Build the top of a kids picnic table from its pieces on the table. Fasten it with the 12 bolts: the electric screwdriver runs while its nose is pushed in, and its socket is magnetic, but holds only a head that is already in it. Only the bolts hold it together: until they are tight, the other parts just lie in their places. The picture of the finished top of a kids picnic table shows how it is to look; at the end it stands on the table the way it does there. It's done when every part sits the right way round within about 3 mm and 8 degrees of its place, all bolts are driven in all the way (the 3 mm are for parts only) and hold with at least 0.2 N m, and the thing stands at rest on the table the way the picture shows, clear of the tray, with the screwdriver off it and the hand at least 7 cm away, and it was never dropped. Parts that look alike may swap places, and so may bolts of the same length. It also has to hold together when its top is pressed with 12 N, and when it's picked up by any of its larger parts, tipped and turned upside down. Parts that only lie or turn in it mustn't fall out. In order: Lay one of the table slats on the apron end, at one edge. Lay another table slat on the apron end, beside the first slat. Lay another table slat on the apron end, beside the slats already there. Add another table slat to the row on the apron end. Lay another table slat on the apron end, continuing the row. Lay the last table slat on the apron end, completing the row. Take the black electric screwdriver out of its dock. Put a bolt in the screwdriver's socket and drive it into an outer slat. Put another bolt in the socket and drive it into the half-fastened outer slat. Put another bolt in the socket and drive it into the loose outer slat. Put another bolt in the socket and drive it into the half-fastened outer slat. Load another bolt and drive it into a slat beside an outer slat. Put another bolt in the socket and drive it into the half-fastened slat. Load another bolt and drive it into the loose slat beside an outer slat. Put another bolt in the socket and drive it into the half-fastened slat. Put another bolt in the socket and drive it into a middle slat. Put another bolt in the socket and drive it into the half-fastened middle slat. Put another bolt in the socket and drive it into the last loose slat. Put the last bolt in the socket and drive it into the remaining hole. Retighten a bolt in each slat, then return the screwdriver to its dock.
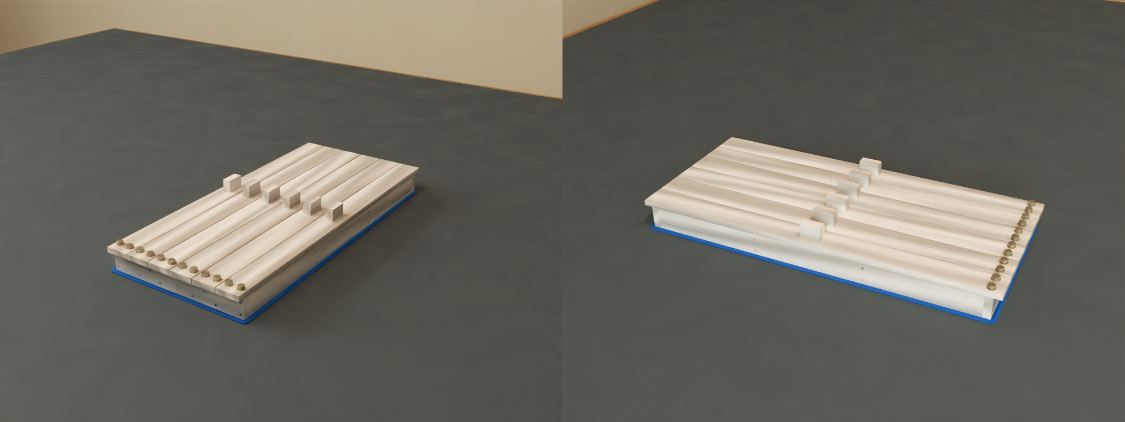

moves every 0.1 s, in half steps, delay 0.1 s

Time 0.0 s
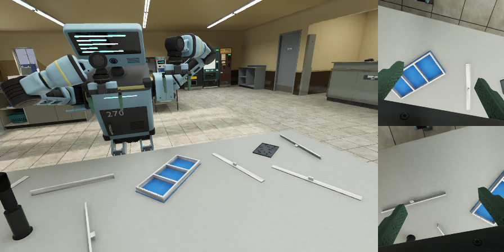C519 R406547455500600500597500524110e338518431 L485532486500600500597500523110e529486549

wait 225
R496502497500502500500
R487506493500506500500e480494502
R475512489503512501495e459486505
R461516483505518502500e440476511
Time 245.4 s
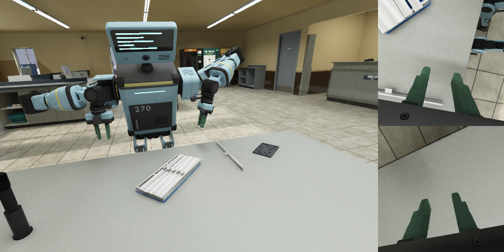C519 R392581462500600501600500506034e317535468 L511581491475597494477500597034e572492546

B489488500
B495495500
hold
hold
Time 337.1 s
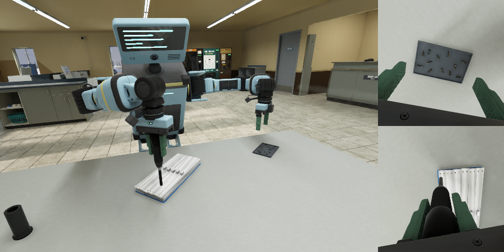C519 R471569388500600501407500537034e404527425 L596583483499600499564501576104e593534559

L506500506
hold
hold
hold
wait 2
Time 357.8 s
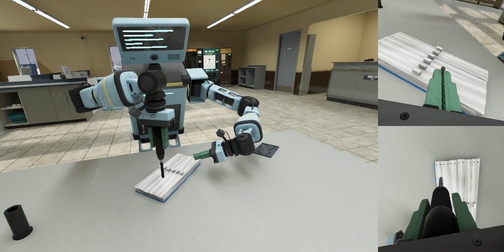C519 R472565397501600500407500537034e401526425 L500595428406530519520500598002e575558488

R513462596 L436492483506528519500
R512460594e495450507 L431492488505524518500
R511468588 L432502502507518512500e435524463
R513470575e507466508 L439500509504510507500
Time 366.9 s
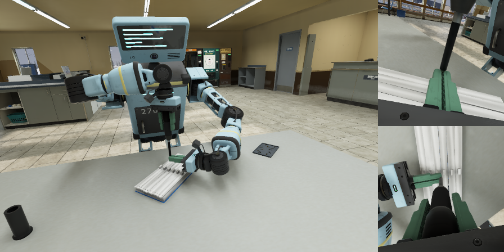C519 R476561427501600501407500537034e399517426 L475594427411511543544500590002e551565472

R498490501
R499484503 L502498499498500497500
R501482506 L502500499497500490500
R503480510 L504504500495500487500
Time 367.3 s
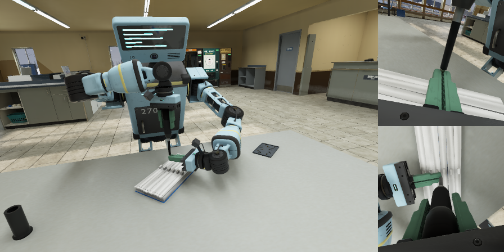C519 R475558427500600500407500537034e399516426 L475593427411512543544500590002e552565472

R505482509 L503504501494500490500
hold
hold
hold
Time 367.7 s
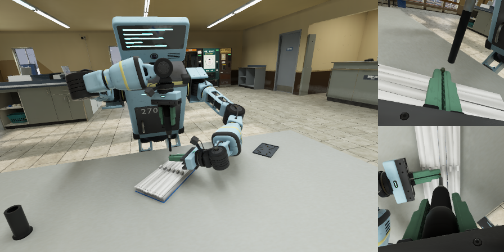C519 R476556429500600501407500537034e400514427 L475593427412519543544501590002e553562472

hold
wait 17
R498504497
R496508493
R496510493
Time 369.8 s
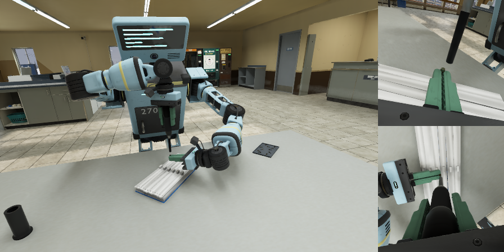C519 R476557428500600501407500537034e400515426 L475593427412519543544500590002e553563472

R496508493
R498506497
R500504500
R500504500
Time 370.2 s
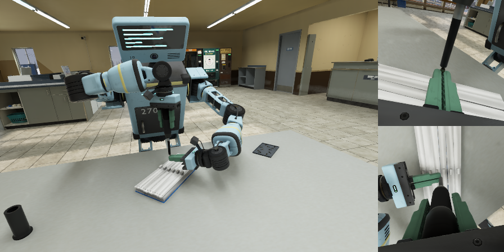C519 R475559427500600501407500537034e399516426 L475593427412519543544500590002e553563472

R500502500
R500502500
hold
R501502502
R503502501
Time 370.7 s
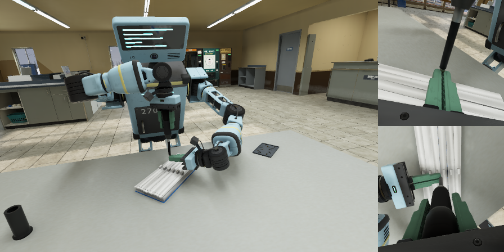C519 R475559427500600501407500537034e399517426 L475594427412519543544500590002e553563472

hold
R502502499
R500504500
hold
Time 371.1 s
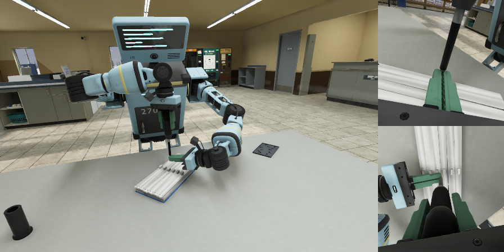C519 R476560427500600501407500537034e400517426 L475594427412519543544500590002e553563472

hold
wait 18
R500504500
R500506500
hold
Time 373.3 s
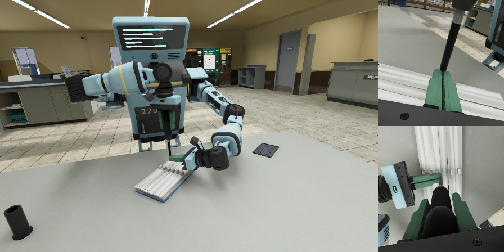C519 R476560427500600501407500537034e399517426 L475594427412519543544500590002e553562472

R498506501
R498508501
hold
hold
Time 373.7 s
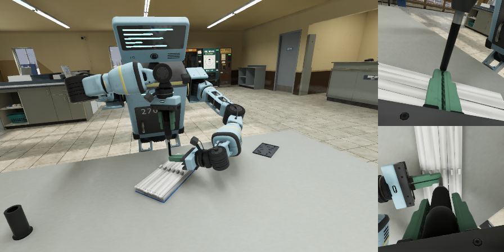C519 R476560427501600501407500537034e399517426 L475594427412519543544500590002e553562472

hold
R500504500
hold
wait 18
L500498500501500502515
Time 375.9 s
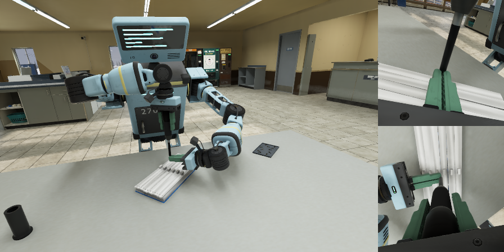C519 R476561427500600501407500537034e399517426 L475594427412519543544500590002e553562472

L500498500501500502510
hold
hold
R500494496 L504504500501500497500
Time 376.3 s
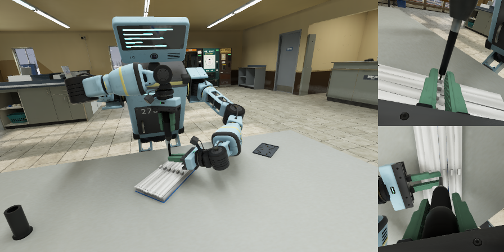C519 R476562427500600501407500537034e399518426 L475593427412519543544501590012e553562472

R498488488 L514506497
R495488466 L525508495496500493500
R490498437 L534516499491500484497
R489512419 L536518503488500475497
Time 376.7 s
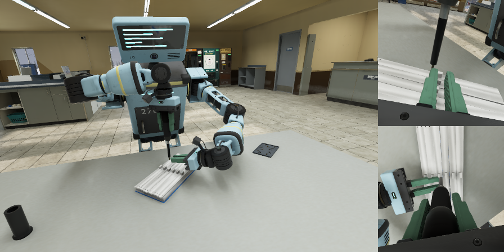C519 R475560422500600501407500537034e399517426 L479594426413523542544500590012e554562472

R487524404499502498500 L533518506486500471500
R487528399 L529516511485500469500
R486530402 L528516514484500468500
R488530417 L528514514484500468492
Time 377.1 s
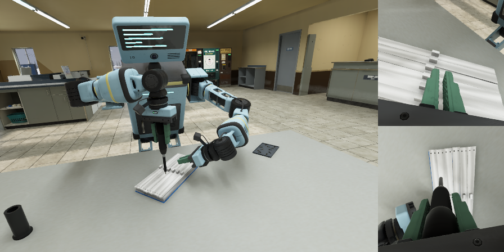C519 R472566401501600501407501537034e399521425 L486599428420546539544500590008e561556474

R492532445 L526514513485500469500
R496532468497500499500 L523518512486502471500
R498526485 L519522510489502476500e515472503
R499518494 L515524506491500484500
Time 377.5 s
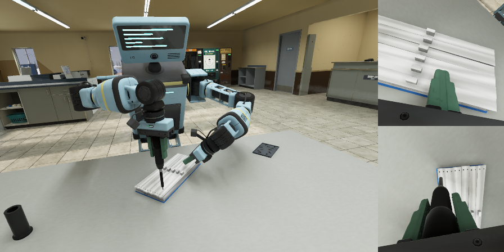C519 R471573390501600500407501537034e401525425 L491602431433566533544500590000e567548477

L506520503
R503498501 L502512499499500498500
hold
R500500500
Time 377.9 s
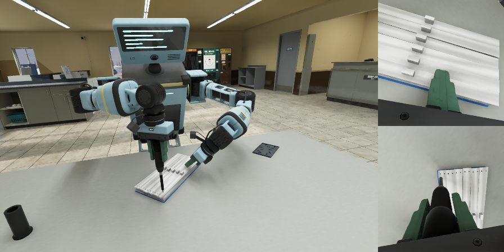C519 R471575390502600500407501537034e401526425 L493606431436570531544500590000e568547477

hold
hold
hold
hold
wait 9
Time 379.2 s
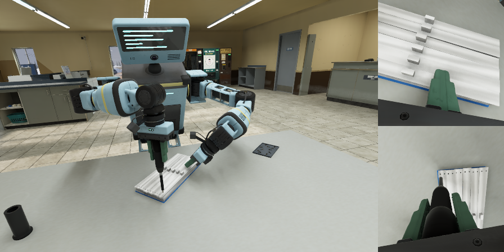C519 R471575390502600500407501537034e401527425 L493606431436570531544500590000e568547477

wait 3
R499500498
R497502495
R496504493
R496504493
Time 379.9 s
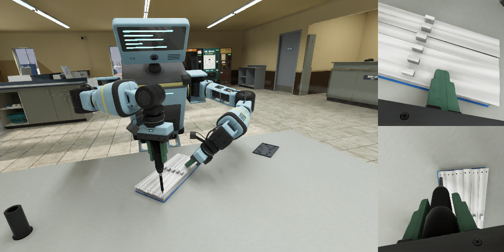C519 R470575389502600500407501537034e401527425 L493606431436570531544500590000e568547477

R498504497
R499502498
R500502500
hold
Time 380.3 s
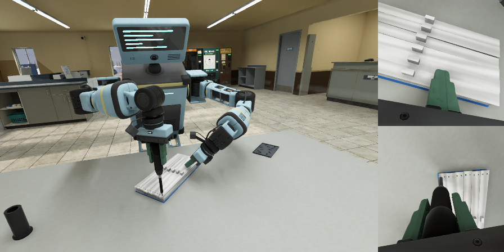C519 R470576388502600500407501537034e401527425 L493606431436570531544500590000e568547477

R498502501
hold
R500502500
hold
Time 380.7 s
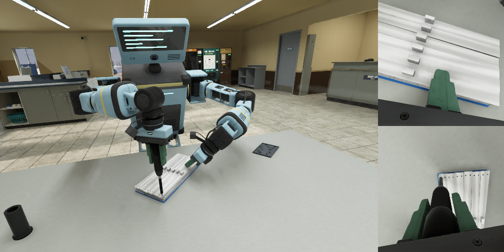C519 R470577388502600500407502537034e401528425 L493606431436570531544500590000e568547477

R501502502
R500500500
R500502500
R502502499
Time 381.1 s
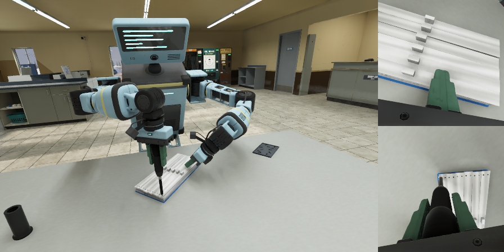C519 R470578388501600500407501537034e401528425 L493606431436570531544500590000e568547477

R502502499
R500498500
hold
hold
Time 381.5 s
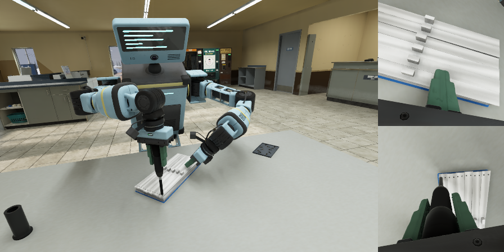C519 R470578388501600500407501537034e402528425 L493606431436570531544500590000e568547477

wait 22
L500504500
L500508500
L500508500
hold
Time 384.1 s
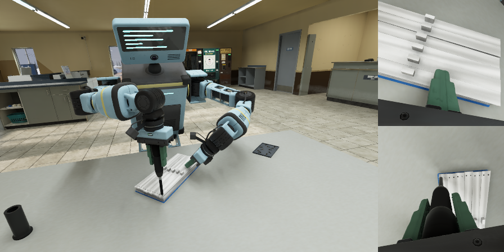C519 R470578388502600500407501537034e401528425 L493607431436570531544500590000e568547477

L500504500
hold
L499504503
L498504501
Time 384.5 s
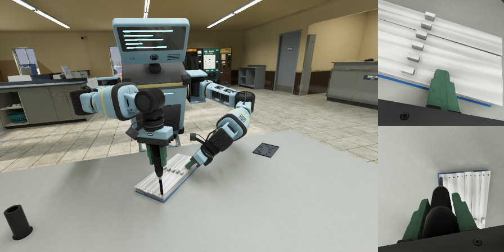C519 R470578388502600500407501537034e401528425 L493608431436570531544500590000e568548477

L500504500
L500500500
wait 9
R501498497 L500498500
R503500496 L500496500
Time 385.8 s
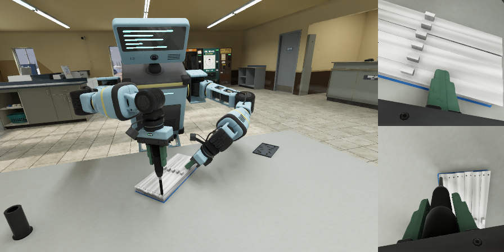C519 R470578388502600500407501537034e401528425 L493608431436570531544500590000e568548477

L500494500
R503500501
R502500503
R501500506
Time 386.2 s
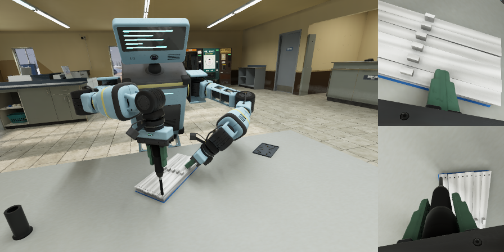C519 R470578388501600500407501538034e402528425 L493607431436570531544500590000e568548477

R497500504
R495500503
R496500500
R497500499
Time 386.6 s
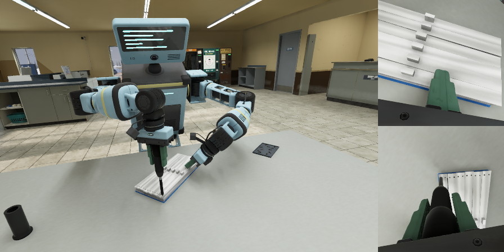C519 R470578388502600499407502537034e401528425 L493607431436570531544500590000e568548477

R498500497
hold
R501500497
R503500501
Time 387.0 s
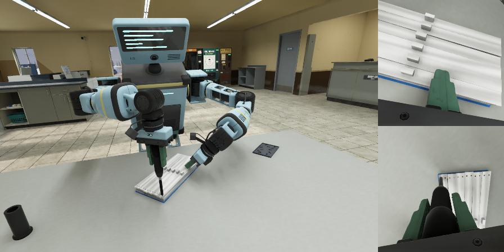C519 R470578388502600500407502537034e401528425 L493607431436570531544500590000e568548477

hold
R502500503
hold
R499500503
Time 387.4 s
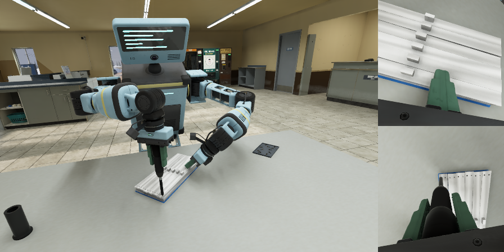C519 R470578388502600500407502537034e402528425 L493607431436570531544500590000e568548477

R497500502
hold
R497500499 L500502500
hold
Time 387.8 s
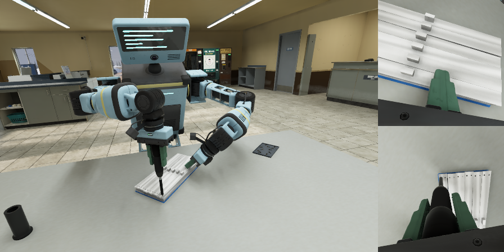C519 R470578388502600499407502537034e401528425 L493607431436570531544500590000e568548477

R499500498 L500504500
R500500500
L500504500
L500504500
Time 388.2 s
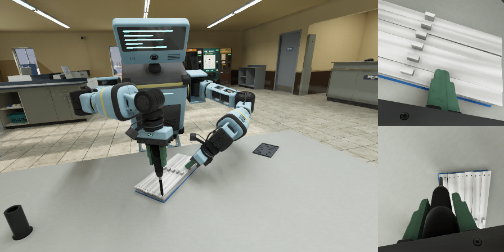C519 R470578388502600500407502537034e401528425 L493608431436570531544500590000e568548477

R500500500
hold
hold
hold
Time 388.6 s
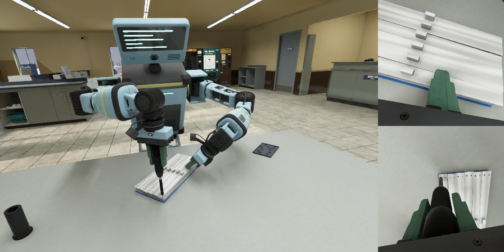C519 R470578388502600500407502537034e401528425 L493608431436570531544500590000e568548477

hold
hold
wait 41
R500504500
R500508500
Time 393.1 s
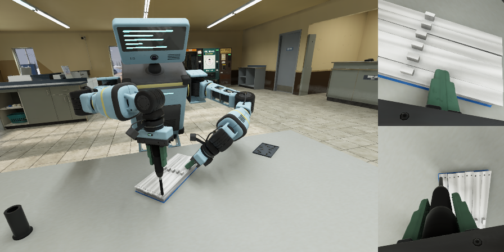C519 R470578388502600500407502537034e401528425 L493608431436570531544500590000e568548477

hold
R499510498
hold
hold
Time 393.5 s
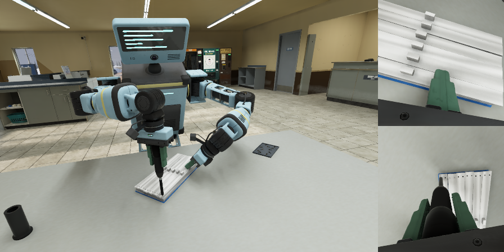C519 R470579388502600500407502537034e401529425 L493608431436570531544500590000e568548477

R498510501
hold
hold
R499510498
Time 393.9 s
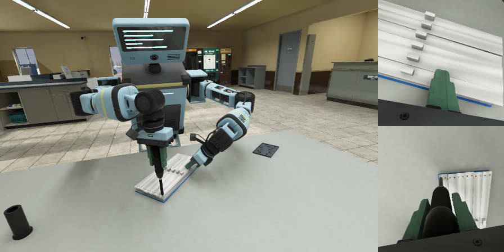C519 R470579388502600500407502537034e401529425 L493608431436570531544500590000e568548477

hold
R500512500
hold
hold
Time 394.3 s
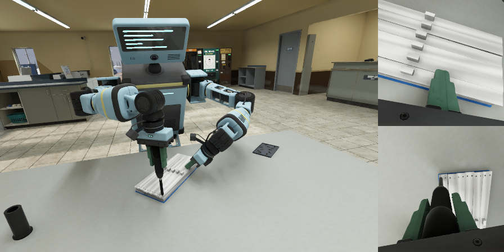C519 R470579388502600500407502537034e401529425 L493608431436570531544500590000e568548477

hold
hold
R497512499
hold
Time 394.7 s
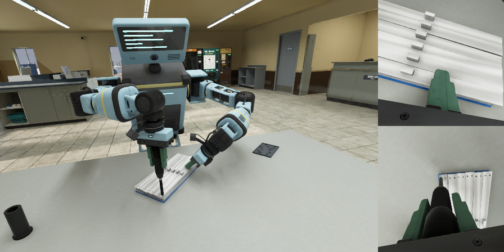C519 R470579388502600500407502537034e401529425 L493608431436570531544500590000e568548477

hold
hold
R500512500
hold
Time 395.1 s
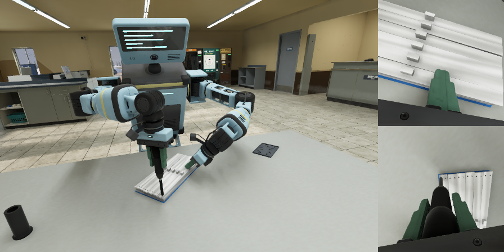C519 R470580388502600500407502537034e401529425 L493608431436570531544500590000e568548477

hold
hold
hold
R499512498
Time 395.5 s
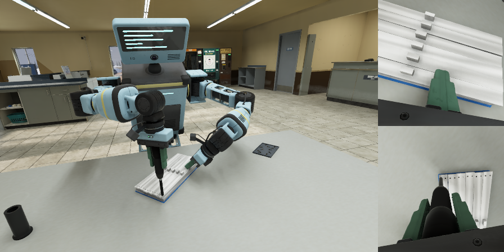C519 R470580388502600500407502537034e401529425 L493608431436570531544500590000e568548477

hold
hold
hold
R498512501
